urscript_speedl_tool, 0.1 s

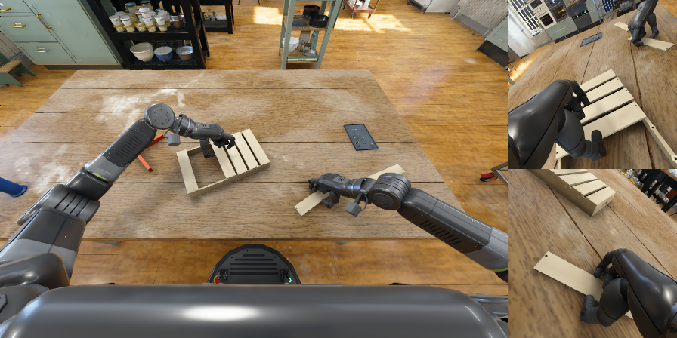R 226 564 234, -16 98 -8, -56 -2 83, 20, tips 17 22 107, 17 70 108, 6 45 63, -11 43 56, -22 42 51. L -115 486 371, 24 96 -14, -89 16 -42, 29, tips 16 -16 107, 16 -77 108, 6 -43 74, -10 -41 66, -22 -39 59. Base. Head 0 53. Camera 1321, 0 85 53, 100 0 0

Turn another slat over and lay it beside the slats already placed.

speedl(in_tool([0.004, 0.002, -0.020, 0.00, 0.00, 0.00]), a=5) # right
rq_move(242) # right
set_thumb([0.000, 0.000, 0.000]) # right
set_index([0.000, 0.000, 0.000]) # right
set_middle([0.000, 0.000, 0.000]) # right
set_ring([0.000, 0.000, 0.000]) # right
set_little([0.000, 0.000, 0.000]) # right
speedl(in_tool([-0.001, -0.006, -0.007, 0.06, 0.10, -0.05]), a=5) # left
rq_move(178) # left
set_thumb([0.000, 0.000, 0.000]) # left
set_index([0.000, 0.000, 0.000]) # left
set_middle([0.000, 0.000, 0.000]) # left
set_ring([0.000, 0.000, 0.000]) # left
set_little([0.000, 0.000, 0.000]) # left
set_base([0.000, 0.000, 0.00])
set_head([0.00, 0.00])
